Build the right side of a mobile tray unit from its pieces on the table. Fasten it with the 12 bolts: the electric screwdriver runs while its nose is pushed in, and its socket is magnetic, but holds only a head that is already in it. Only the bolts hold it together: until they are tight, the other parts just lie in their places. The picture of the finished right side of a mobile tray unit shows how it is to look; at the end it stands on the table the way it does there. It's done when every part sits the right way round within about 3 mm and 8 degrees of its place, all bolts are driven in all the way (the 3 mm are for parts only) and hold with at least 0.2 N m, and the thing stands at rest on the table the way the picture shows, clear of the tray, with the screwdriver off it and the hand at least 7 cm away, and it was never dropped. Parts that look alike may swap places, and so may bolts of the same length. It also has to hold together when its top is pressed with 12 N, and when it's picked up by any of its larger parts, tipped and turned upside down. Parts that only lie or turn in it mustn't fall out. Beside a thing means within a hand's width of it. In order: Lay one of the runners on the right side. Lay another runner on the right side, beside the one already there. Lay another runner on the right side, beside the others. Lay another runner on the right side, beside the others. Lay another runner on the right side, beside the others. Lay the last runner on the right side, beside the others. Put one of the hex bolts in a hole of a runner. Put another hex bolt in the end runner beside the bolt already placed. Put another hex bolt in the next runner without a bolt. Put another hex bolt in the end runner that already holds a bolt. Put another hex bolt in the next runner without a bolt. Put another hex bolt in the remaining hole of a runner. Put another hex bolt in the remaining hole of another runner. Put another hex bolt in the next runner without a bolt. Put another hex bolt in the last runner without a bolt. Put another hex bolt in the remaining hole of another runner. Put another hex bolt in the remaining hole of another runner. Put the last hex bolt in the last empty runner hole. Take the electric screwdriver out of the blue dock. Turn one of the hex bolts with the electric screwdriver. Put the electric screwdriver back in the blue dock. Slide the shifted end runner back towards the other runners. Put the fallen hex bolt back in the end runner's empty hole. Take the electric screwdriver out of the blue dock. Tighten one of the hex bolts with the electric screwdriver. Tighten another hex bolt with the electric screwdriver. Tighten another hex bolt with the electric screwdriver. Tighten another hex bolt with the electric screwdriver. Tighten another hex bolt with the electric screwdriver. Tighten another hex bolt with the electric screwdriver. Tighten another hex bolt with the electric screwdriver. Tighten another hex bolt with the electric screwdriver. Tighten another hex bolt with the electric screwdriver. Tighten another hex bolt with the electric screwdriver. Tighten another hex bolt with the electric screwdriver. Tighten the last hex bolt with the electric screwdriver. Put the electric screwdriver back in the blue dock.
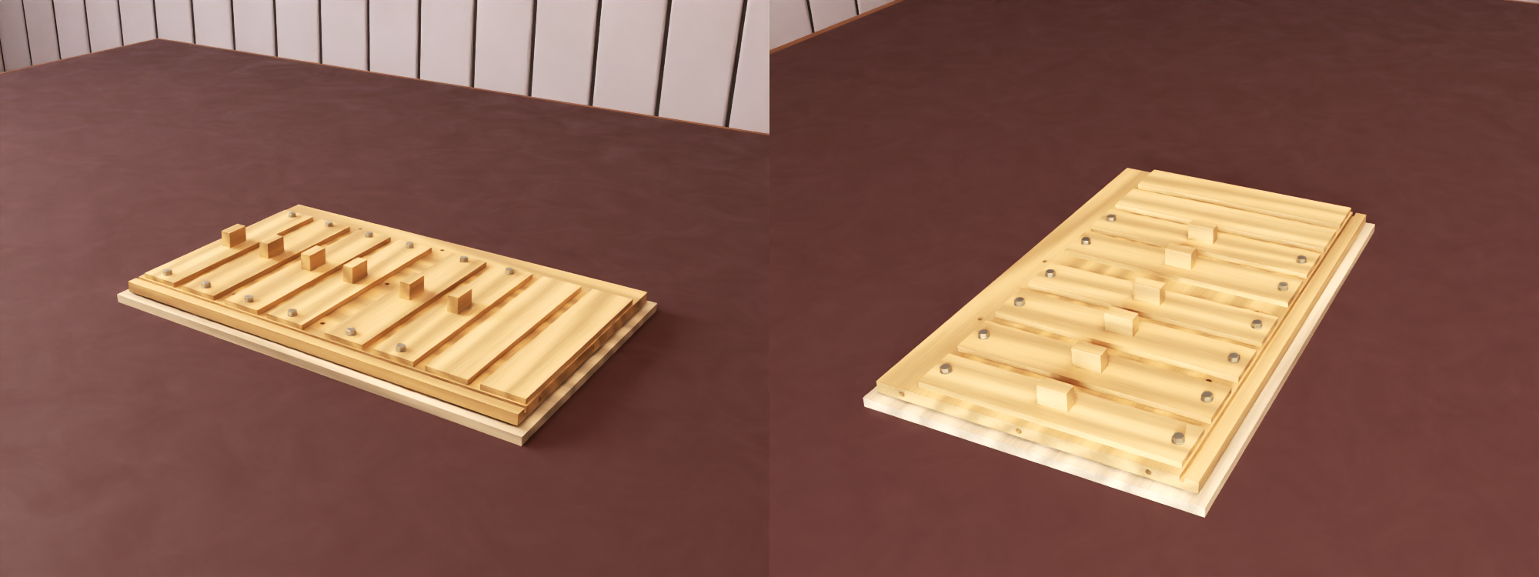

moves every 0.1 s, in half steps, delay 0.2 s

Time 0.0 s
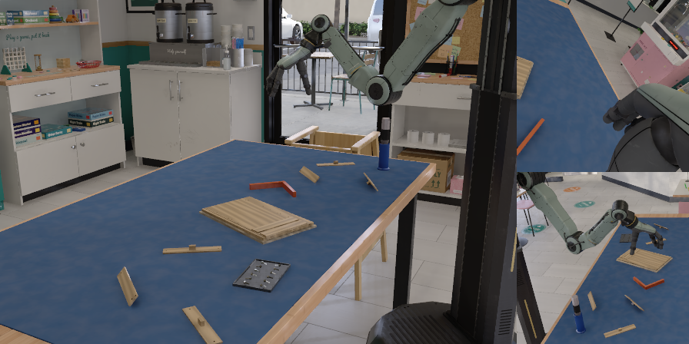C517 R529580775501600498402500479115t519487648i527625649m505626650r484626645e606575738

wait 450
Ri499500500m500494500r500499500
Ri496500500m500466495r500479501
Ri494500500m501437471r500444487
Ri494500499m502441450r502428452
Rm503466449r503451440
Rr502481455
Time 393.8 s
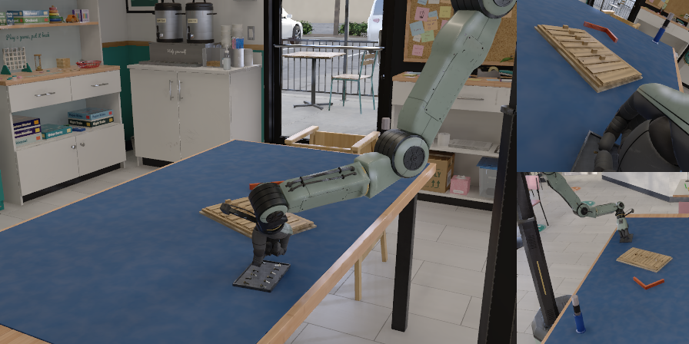C517 R499657579479597515536494593000t522546629i525566631m508552584r487550575e581588572

R484486541495474485500
R482484546497470484500
R479484550499470483500
R479486548500470482500
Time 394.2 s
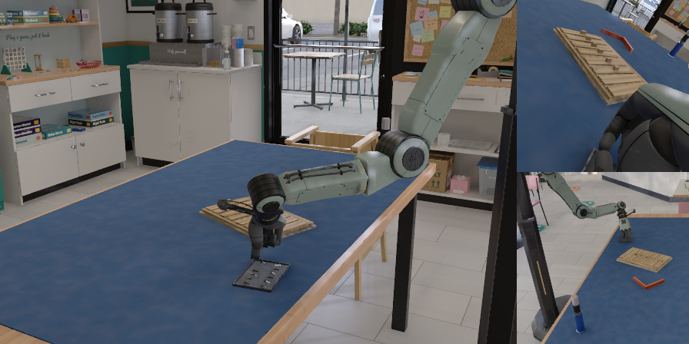C517 R497656586486599509522494597000t522546629i525566631m508552584r487550575e582589576

R476488547500470482500
R476490547500470482500
R478492546501470484500
R479496548503470483500
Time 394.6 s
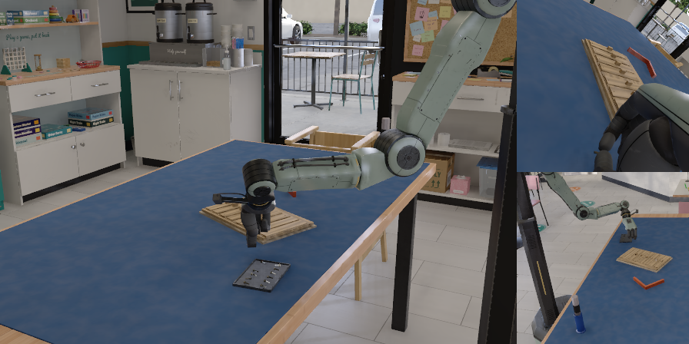C517 R492653597498600506497494600000t522546629i525566631m508552584r487550575e581589581

R479496548505470482500
R478496546506470484500
R478496546506470484500
R480496545508470485500
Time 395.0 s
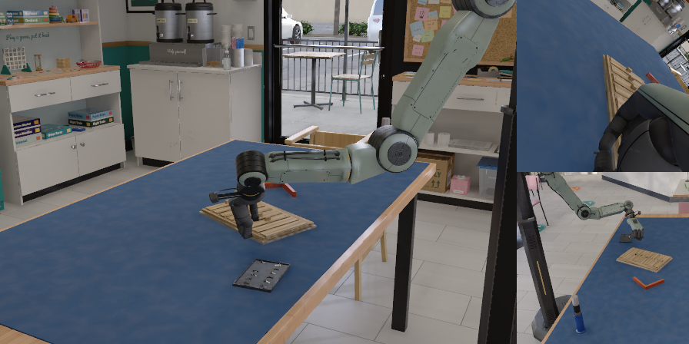C517 R488651607511599508474495596000t522546629i525566631m508552584r487550575e578588585

R480496545508470485500
R481496544508470485500
R482496542511470486500
R483496544512470488500
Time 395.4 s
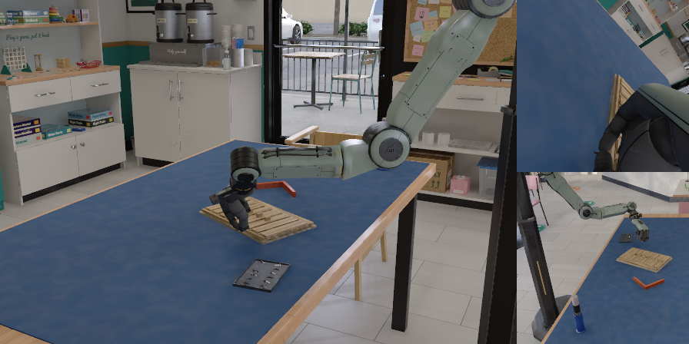C517 R484651618522596516451496587000t522546629i525566631m508552584r487550575e575586588

R480496543512470488500
R480496543512470488500
R480496543513470489500
R483498544515470489500
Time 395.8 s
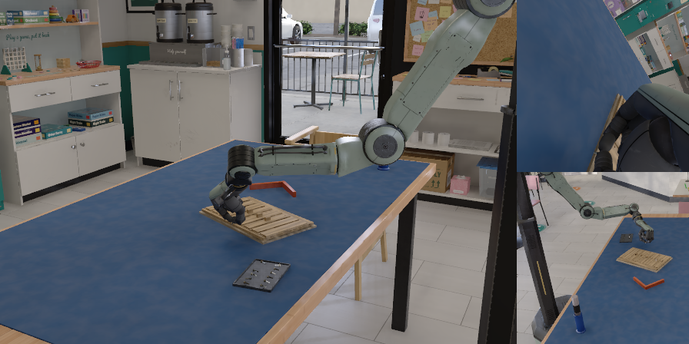C517 R480650628527591530432497573000t522546629i525566631m508552584r487550575e573585591

R483496544515470490500
R483496544516470492500
R485498543516470492500
R485496543516470492500
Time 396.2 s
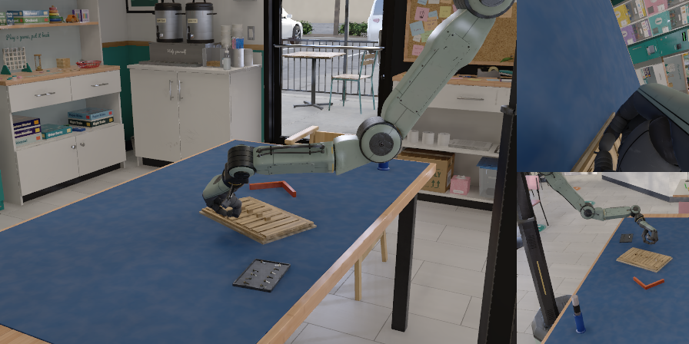C517 R476649638527585545417497555000t522546629i525566631m508552584r487550575e572584594

R488496544517470494500
R487500542517468494500
R487502542518470496500
R487504542517470499500
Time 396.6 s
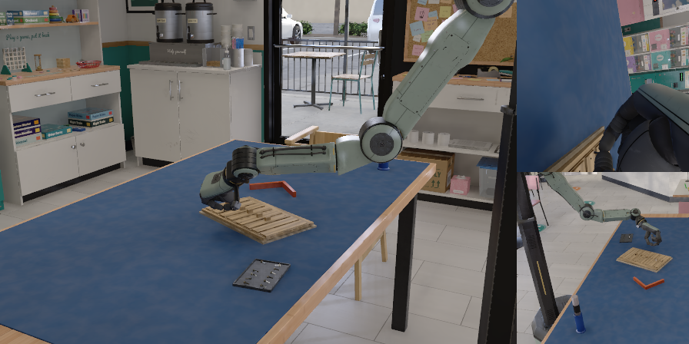C517 R472648649520576561406498534000t522546629i525566631m508552584r487550575e574585597

R488508544517470499500
R488510545517470499500
R488508545518470500500
R489510541516472501500
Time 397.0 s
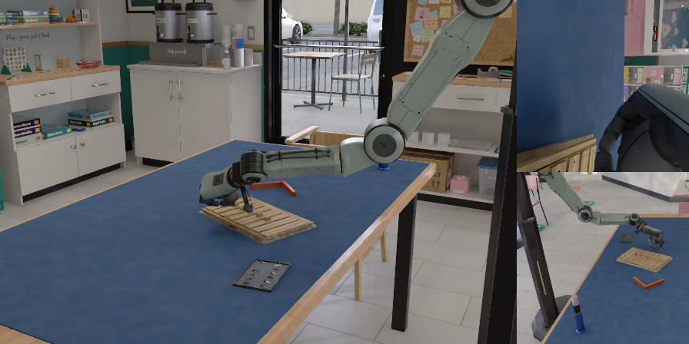C517 R469649659507567574401499511000t522546629i525566631m508552584r487550575e577587600

R490514534513476500500
R491518527509482500500
R494518516505490502500
R496516506503494501500
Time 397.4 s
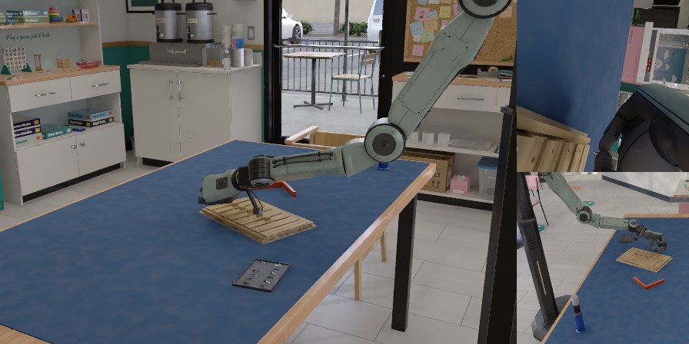C517 R466651668492557582400500490000t522546629i525566631m508552584r487550575e579587605

R500514500
R502510499
hold
hold
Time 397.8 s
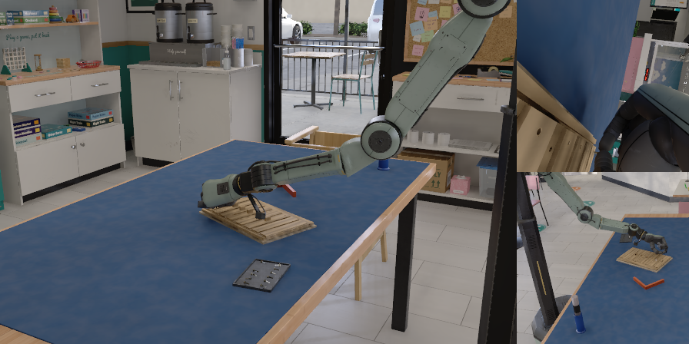C517 R465654670487555583401500485000t522546629i525566631m508552584r487550575e577586606

hold
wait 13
R499502498
R499504498
R499504498
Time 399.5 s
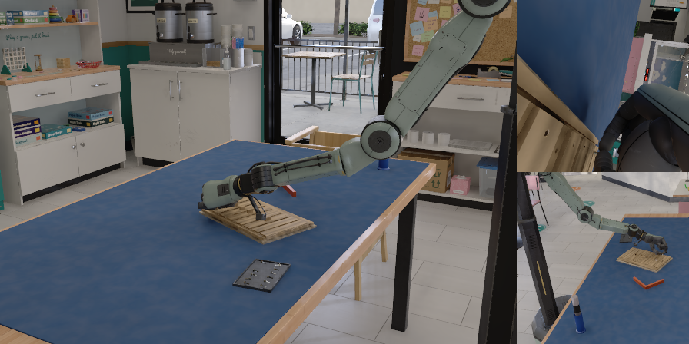C517 R466655670487555583401500485000t522546629i525566631m508552584r487550575e577586607

hold
hold
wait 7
R500500500500502500500
R500500500500506500500
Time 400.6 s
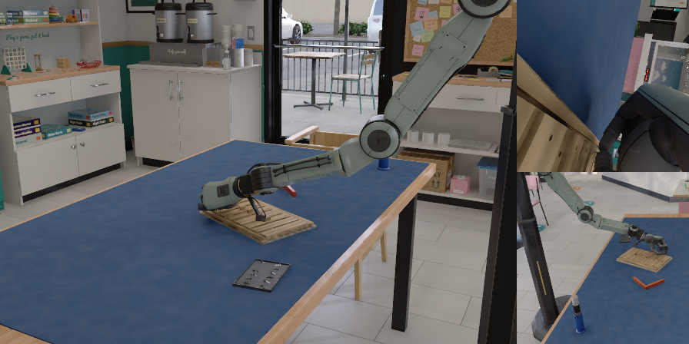C517 R465656670487555583401500485000t522546629i525566631m508552584r487550575e577586607

R500500500500508500500
hold
hold
hold
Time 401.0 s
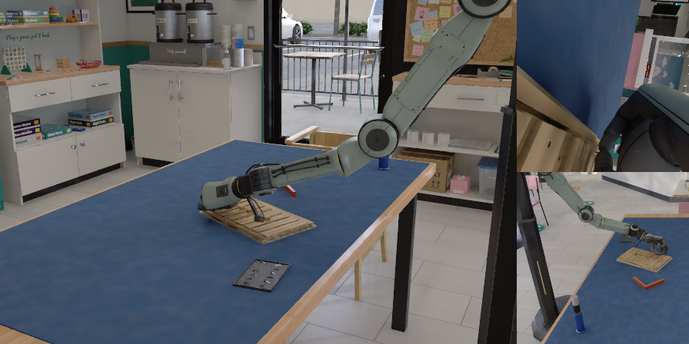C517 R465656670490555583401500488000t522546629i525566631m508552584r487550575e575585606

hold
R500500500
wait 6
R500502500
R500504500
R500504500
R500504500
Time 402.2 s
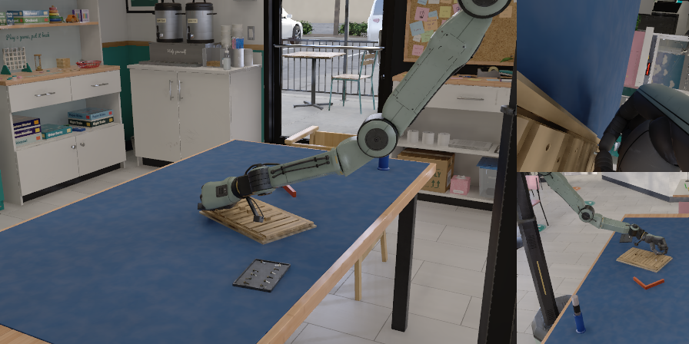C517 R465656670491555583401500489000t522546629i525566631m508552584r487550575e575585606

hold
hold
hold
hold
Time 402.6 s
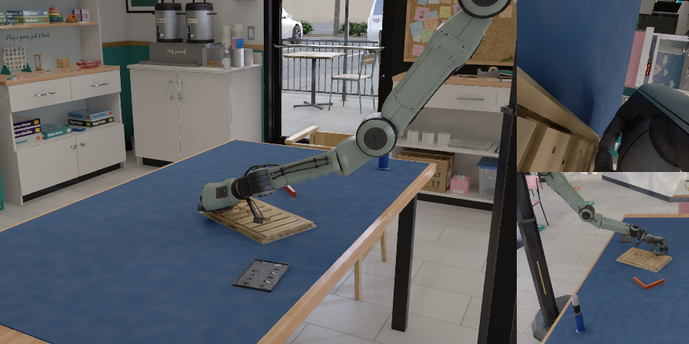C517 R465657670491555583401500489000t522547629i525566631m508552584r487550575e574584607

hold
Rt500501500i500499500
Rt500499500i500501500
hold
hold
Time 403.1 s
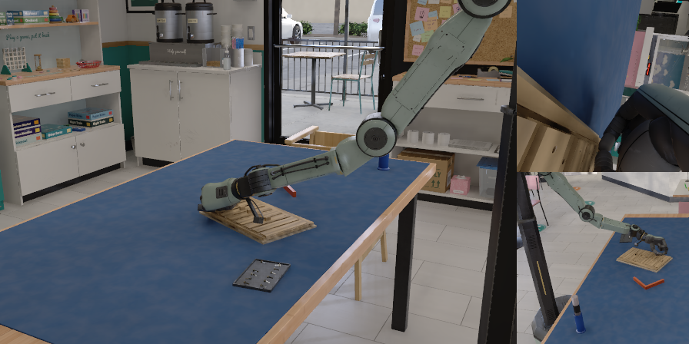C517 R465657670491555583401500489000t522547629i525566631m508552584r487550575e574584607

Rt500498500i500502500
Rt500497500i499503500
Rt500498500i499503500
Rm500500501r500500501
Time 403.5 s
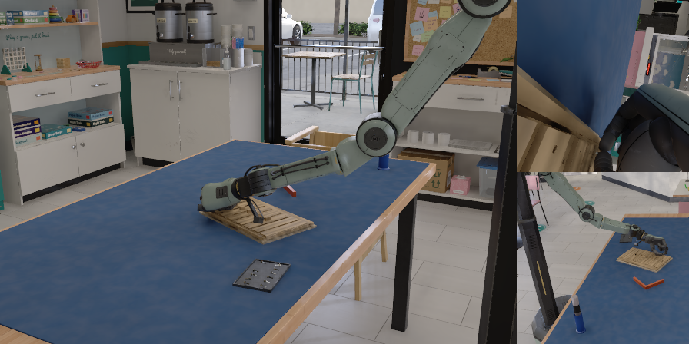C517 R465657670491555583401500489000t522545629i525567631m508552584r487550575e574584607

Ri500501500m500500503r500499503
Rm500500504r500499504
R500496500m500500504
R501492497r500500502
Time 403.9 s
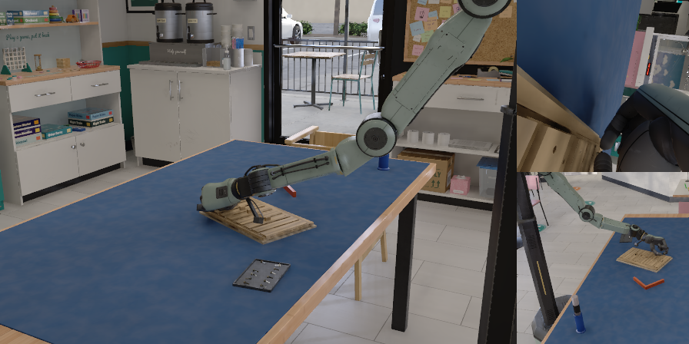C517 R465657670491555583401500489000t522544629i524570631m508552586r487549577e574584607

R501488497
R500484496
R500478496m500500501
R500478496
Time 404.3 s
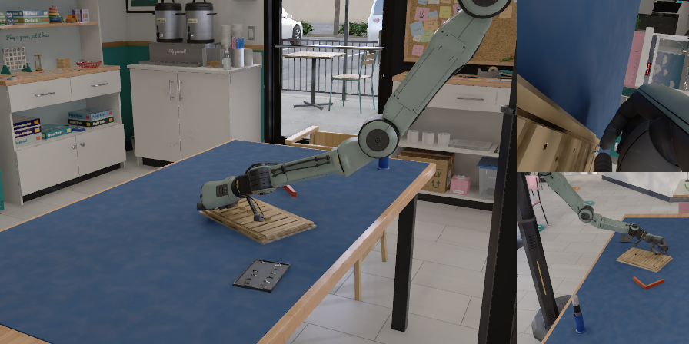C517 R466655670491555583401500489000t522544629i524570631m508552589r487549579e576585606

R501486497
hold
hold
hold
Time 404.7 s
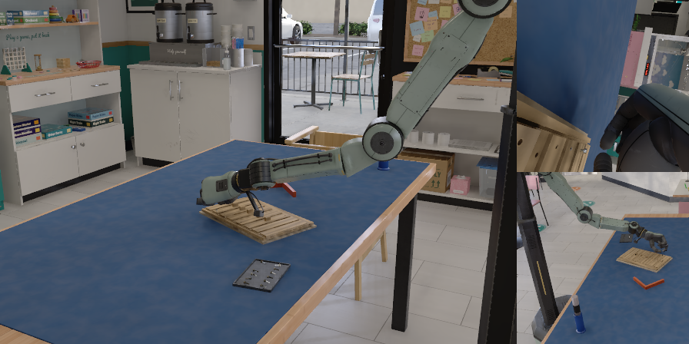C517 R466651669491555583401500489000t522544629i524570631m508552590r487549579e578587605

hold
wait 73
R502500495498498501500
R507498486496496500500
R513498476490494498500
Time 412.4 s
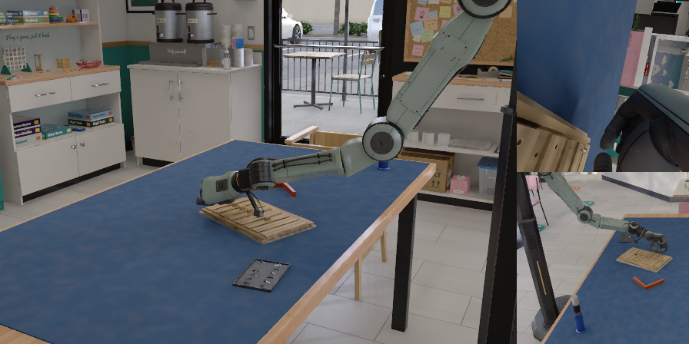C517 R466651669490555583401500489000t522544629i524570631m508552590r487549579e578587605

R519500465488490497500
R520500459486488498500
R520500455483486497500
R520500453481484498500
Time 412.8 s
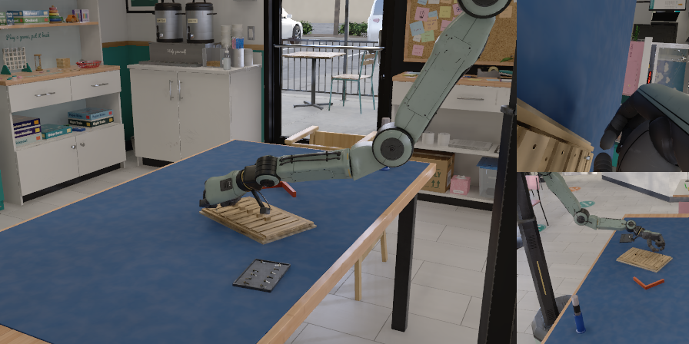C517 R469651662486562577402500482000t522544629i524570631m508552590r487549579e584590603

R521502450480484496500
R523502447480482494500
R525502441476480492500
R529502435473478491500
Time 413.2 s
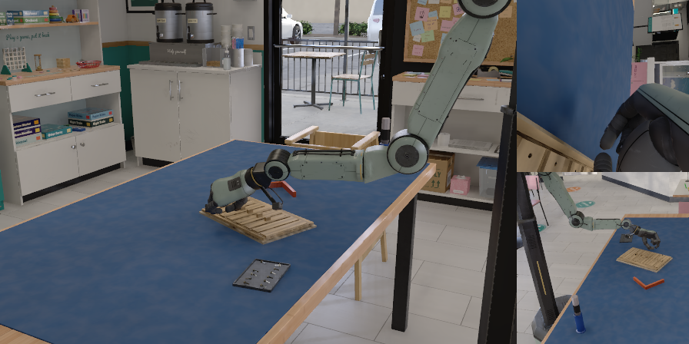C517 R473652650479572566404499471000t522544629i524570631m508552590r487549579e593594601

R530500433473478491500
R531502430474478488500
R530504428473478486500
R528506429475478485500
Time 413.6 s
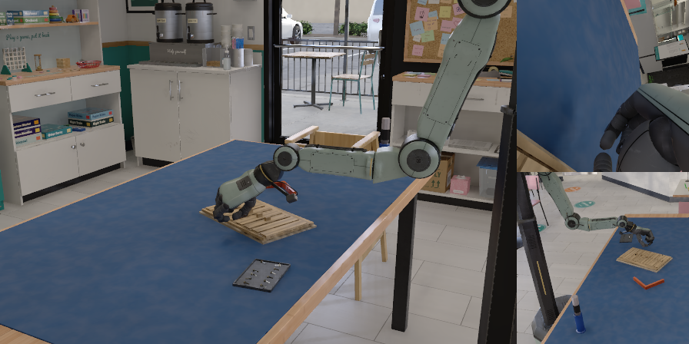C517 R479652635474584547411498455000t522544629i524570631m508552590r487549579e600596599

R529504431475476485500
R529504431474476483500
R529504431475478481500
R527504432477478480500
